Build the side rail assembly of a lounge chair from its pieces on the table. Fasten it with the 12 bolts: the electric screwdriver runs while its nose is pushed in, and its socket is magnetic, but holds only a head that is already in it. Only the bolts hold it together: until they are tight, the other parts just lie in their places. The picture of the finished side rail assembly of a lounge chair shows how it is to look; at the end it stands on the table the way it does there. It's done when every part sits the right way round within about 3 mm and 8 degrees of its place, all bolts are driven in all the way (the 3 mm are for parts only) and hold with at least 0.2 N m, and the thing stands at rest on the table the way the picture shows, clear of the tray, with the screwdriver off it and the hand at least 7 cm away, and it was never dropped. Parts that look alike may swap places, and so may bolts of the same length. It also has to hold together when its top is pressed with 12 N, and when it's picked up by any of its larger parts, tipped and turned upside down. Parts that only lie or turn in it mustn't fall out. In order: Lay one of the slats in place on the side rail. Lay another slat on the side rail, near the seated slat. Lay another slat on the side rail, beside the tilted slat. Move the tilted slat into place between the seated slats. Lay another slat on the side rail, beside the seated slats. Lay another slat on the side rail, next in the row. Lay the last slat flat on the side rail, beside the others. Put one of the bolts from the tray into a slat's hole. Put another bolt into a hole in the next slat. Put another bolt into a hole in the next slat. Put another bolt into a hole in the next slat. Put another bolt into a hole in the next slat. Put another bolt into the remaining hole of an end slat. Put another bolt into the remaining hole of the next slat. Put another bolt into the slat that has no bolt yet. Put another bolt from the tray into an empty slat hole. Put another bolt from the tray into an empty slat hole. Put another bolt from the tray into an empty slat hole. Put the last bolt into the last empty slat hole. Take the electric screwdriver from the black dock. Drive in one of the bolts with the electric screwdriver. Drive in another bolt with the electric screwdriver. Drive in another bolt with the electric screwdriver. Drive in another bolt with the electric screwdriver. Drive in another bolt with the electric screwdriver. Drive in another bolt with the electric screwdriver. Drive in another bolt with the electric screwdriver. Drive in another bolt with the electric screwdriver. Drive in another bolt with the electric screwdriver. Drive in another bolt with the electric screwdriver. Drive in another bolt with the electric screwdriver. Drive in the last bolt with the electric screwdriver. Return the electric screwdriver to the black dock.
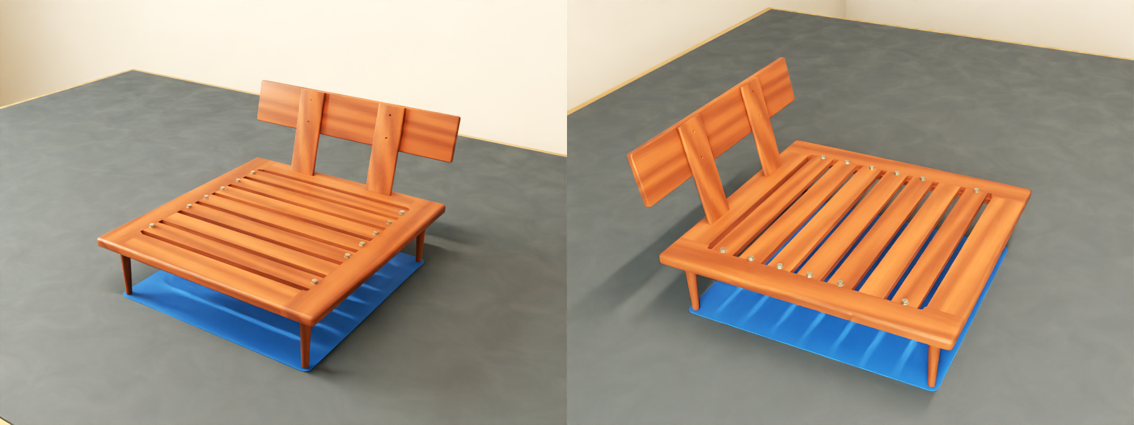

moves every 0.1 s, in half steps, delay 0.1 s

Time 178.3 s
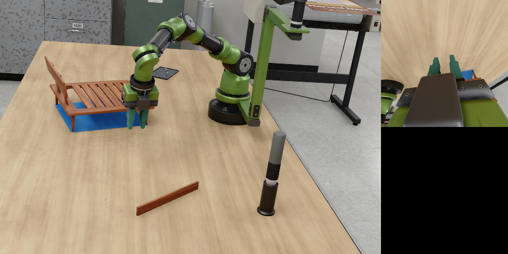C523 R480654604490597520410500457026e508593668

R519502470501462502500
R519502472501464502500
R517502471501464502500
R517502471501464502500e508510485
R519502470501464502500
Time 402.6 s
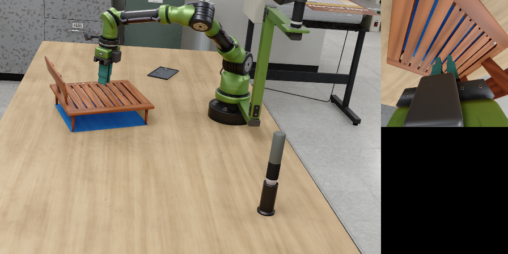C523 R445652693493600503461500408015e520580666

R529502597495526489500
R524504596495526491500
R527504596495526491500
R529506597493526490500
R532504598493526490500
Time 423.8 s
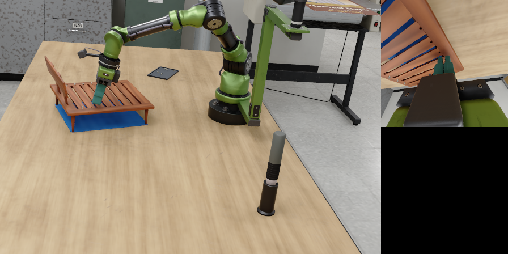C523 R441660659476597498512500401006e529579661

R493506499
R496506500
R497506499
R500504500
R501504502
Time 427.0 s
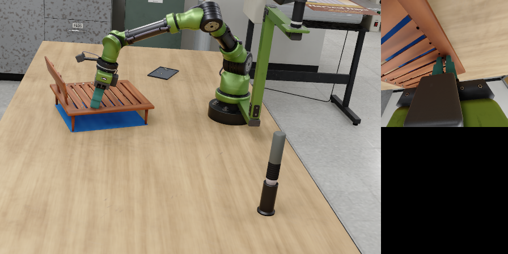C523 R440663659476597497512500401011e527581661

hold
hold
hold
hold
hold
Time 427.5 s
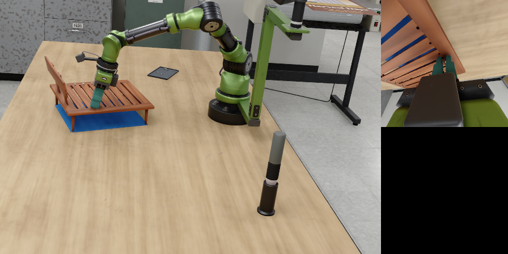C523 R440663659476597497512500401011e527581661

hold
hold
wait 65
R500492500
R499476503502498499500
R505464518502492495500
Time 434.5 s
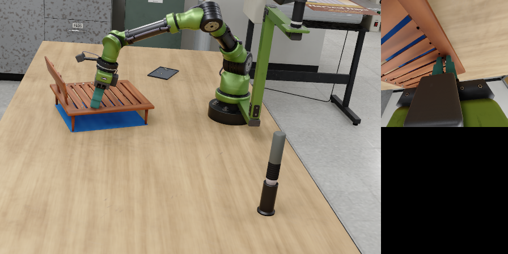C523 R440662659476597497512500401011e528580661

R511464544502486490500
R519472569502480486504
R528482589504474482500
R532488603506472481500
R534490606506472481500
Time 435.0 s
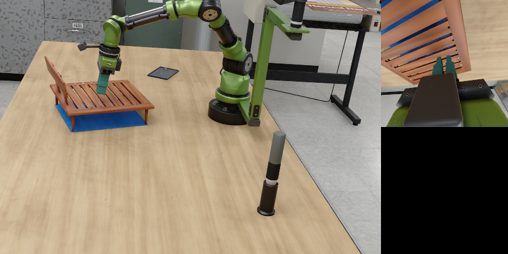C523 R445654676488599497530501404011e525572673

R535492603508472480500
R535494599510470479497
R534496597511468481500
R532498598511470481500
R531500601513470482507
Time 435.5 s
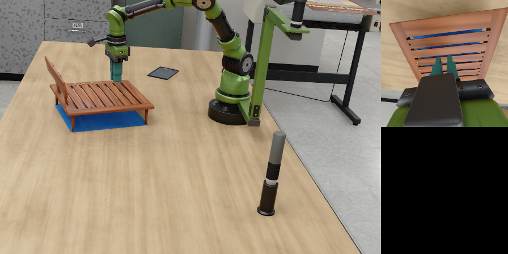C523 R455653704506600504555501417014e521568684

R529500602514470484500
R529500604514470484500
R529502606517468485500
R530502608518468486500
R531500605518470486500
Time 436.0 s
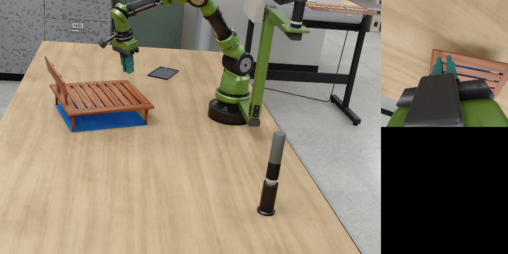C523 R463653732517596521577500436012e518567691

R532500603519470488500
R532500603519470488500
R529498604520470490500
R527500605521470492500
R523504603521468494500
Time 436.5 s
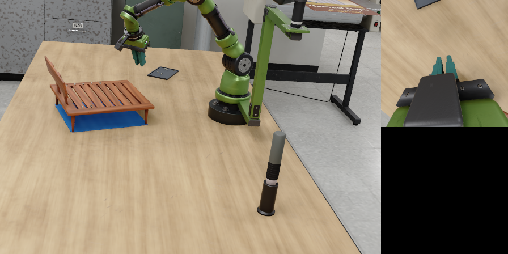C523 R471653761518589543592500461012e516567696

R520508604521468494500
R518508605521470494500
R520508604521470496500
R520510604521470498500
R519512603522470500500
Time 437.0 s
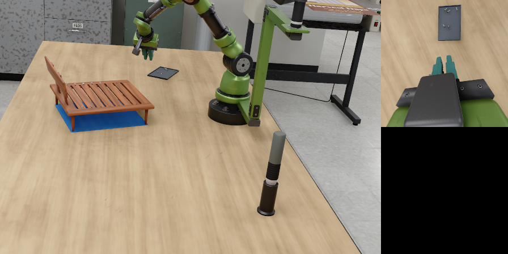C523 R477655790508578563599499489012e511569702

R519514603521470501500
R521516604519472502500
R520520596518474504500
R518526579515478503500
R512528554513484503500
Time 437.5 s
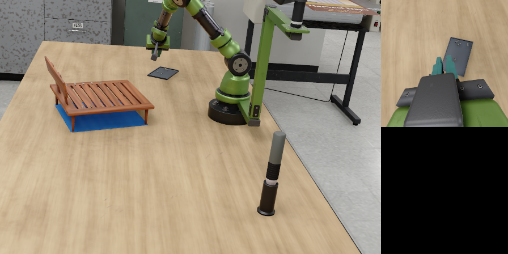C523 R483660817489565575599499515012e503576715

R506526530508490503500
R503518514
R501508506501498502500
hold
hold
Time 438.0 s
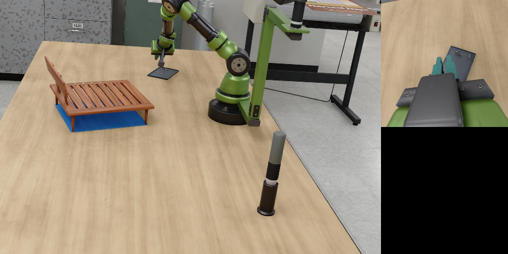C523 R484664823483562577598499522012e499581718

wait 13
R500502500500500500503
R500514500501500497500
R501528497502502495500
R500542500502502495495
R501552502503502492500
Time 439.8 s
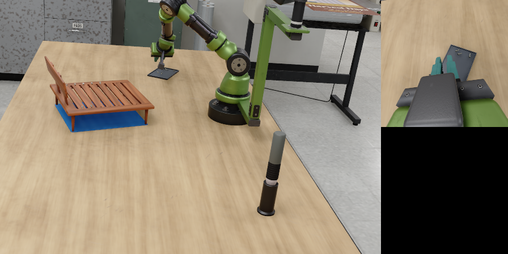C523 R484668823485561578598497521015e495587717

R502548499
R501534497500500496505
R500524500
R500518500
R500510500
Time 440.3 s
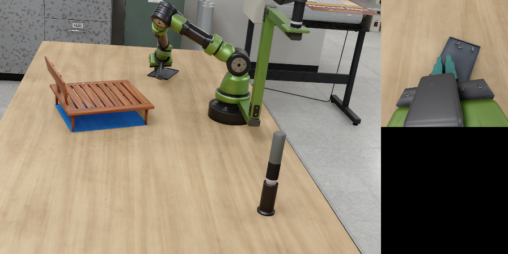C523 R485679823488561578598493520010e490596717

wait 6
R500500500500500500490
hold
hold
hold
hold
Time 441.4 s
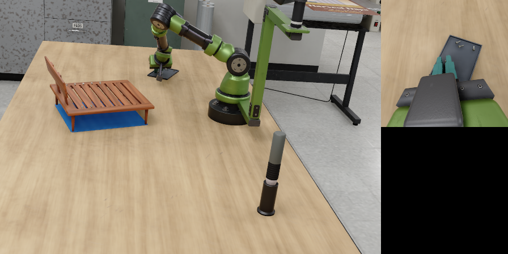C523 R484679823488561578598493520006e490596717

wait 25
R499490498
R498476496
R494470483493500499500
R486470464485500497500
R476474440479498495500
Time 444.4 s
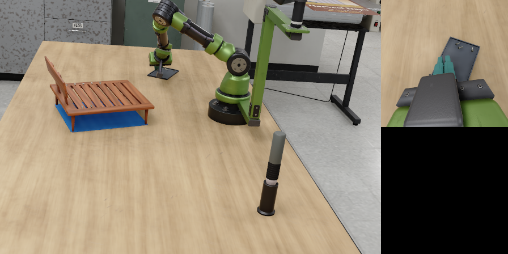C523 R484674820489564576598493521006e495586717

R465480419474498493500
R462486407470498493500
R463486405468498494500
R464486404467498492500
R465488401465498493500e553460525
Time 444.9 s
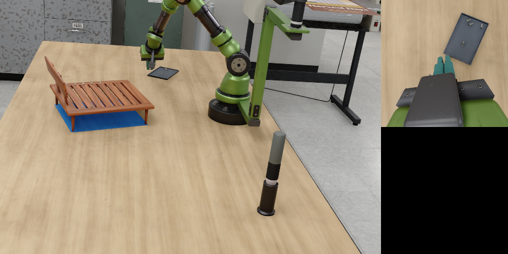C523 R474669797492582557597493524006e512568718

R465488401463498494500
R464486404465498493500
R465484401464500491500
R467482400462500492500
R466480398463498494500
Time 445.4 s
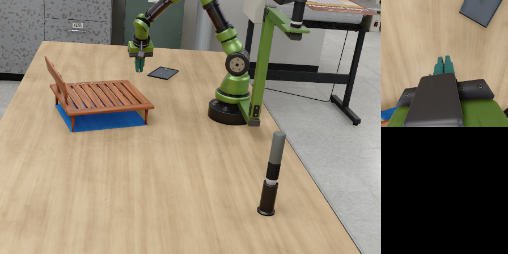C523 R465665770497596528596495527006e519563721

R466480398465500493500
R464478399465500493500
R463478402466500495500
R464480408469500496500
R466482412472500494500
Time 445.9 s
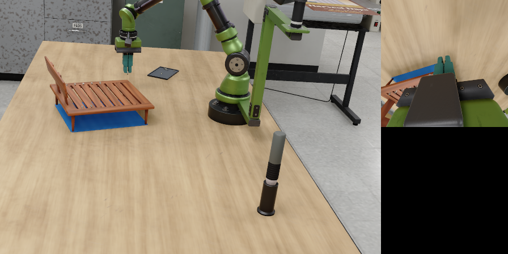C523 R456659743503600496596498529006e517565721

R472490427478500496500
R480504447483500497500
R487514471488502499500
R495520489495502498500
R497514499
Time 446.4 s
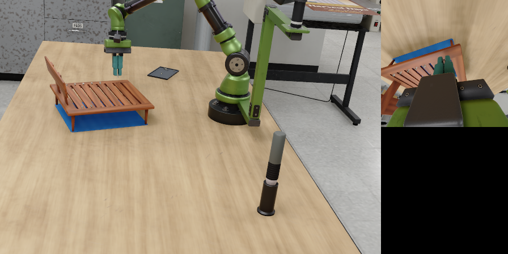C523 R450659729506598480596500529006e513568721

R500506500
hold
hold
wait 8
R499502498
R498502492
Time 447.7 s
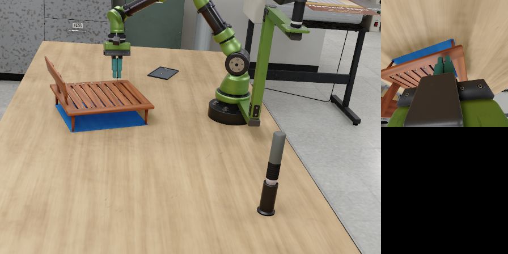C523 R450661729506598480596500529006e512568721

R499502489
R500504491
R501504493
R502504495
hold
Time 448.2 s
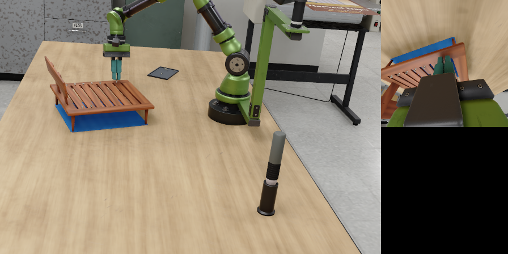C523 R450662726506598480596500529006e512568720

R503502501
hold
R501504502
R498504501
R498504501
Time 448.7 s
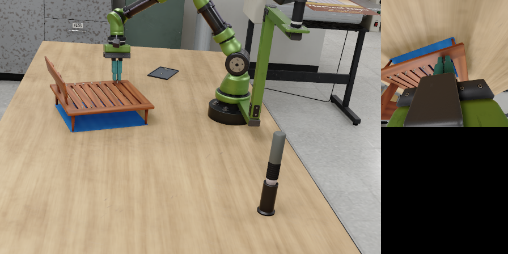C523 R450662726506598479596500529006e512568720

R499506503
hold
hold
hold
hold
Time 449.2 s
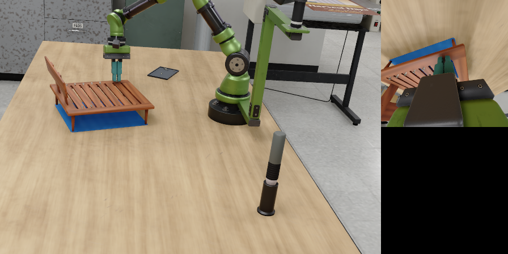C523 R450663727506598479596500529006e512569720

hold
hold
hold
R500500500
R500500500500500500515
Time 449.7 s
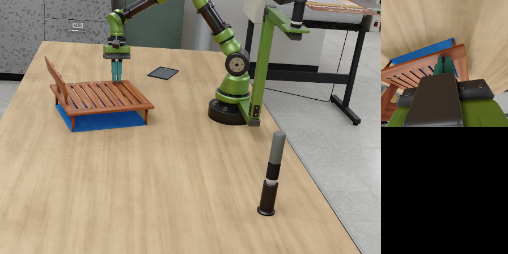C523 R450663727506598479596500529006e512569720

R500500500500498500505
hold
hold
hold
hold
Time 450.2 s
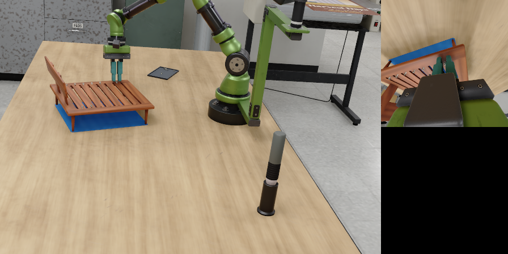C523 R450663727506598479596500529011e512569720

hold
hold
hold
hold
hold
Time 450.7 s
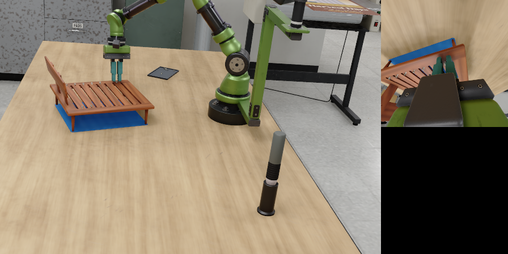C523 R450663727506598479596500529011e512569720

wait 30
R500496500
R500486500502500499500
R503476501503494496500
R510472506507486492500
R518472513512478487500
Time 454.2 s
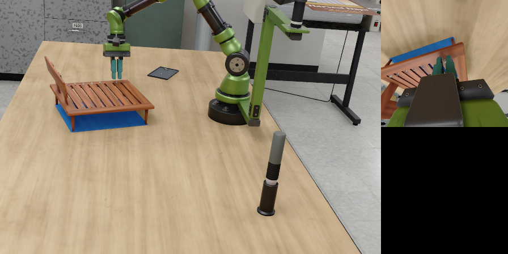C523 R451660727509598481595498532011e512568720

R523478519514472484500
R527484527514470484504
R532488531516472483500
R532490536517472485500
R530492536518470486500
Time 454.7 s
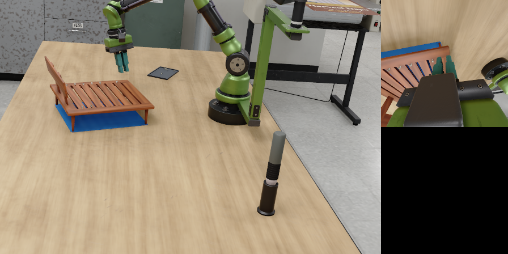C523 R458654734526597499582479554011e512568717

R528492537518470486504
R526492538519472488497
R524492539520472490500
R524492539520470490500
R522494538521470492507
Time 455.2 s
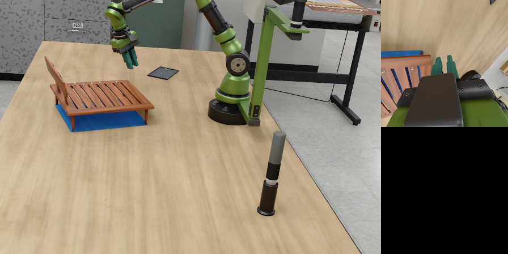C523 R465652744533591524561460568015e515566715

R520496539520470494500
R520496539521468496500
R519496542520468499500
R520496544520470499500
R518498545519468502500
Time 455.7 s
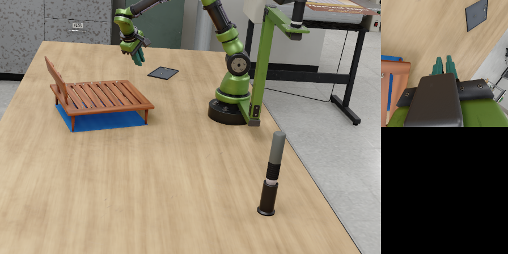C523 R471651755525583549538445574012e521561713

R516498544517468503500
R514498545513468504500
R513500543513466507500
R514502545511466508500
R511502544507466510500
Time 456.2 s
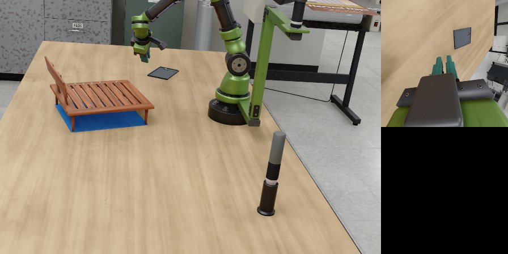C523 R475651767503576565517435574012e531557713

R510502542505466509500
R508502538503464510500
R510502537498464510500
R510502537496466509500
R511502539493466508500
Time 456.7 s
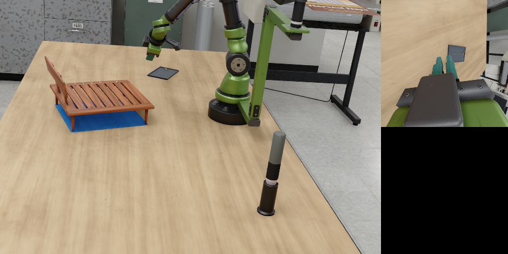C523 R478651778475574563498435576012e541554716

R511502539490464507500
R510502537489466505500
R511504535487466505500
R508506534486466503500
R506506533486466503500
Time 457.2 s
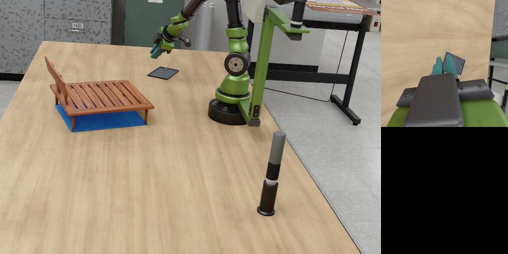C523 R481652789454577543477442578012e542554722

R504508529485466501500
R506508529484466499500e474514542
R507508528485468497500
R507506528484468495500
R506506526483466493500
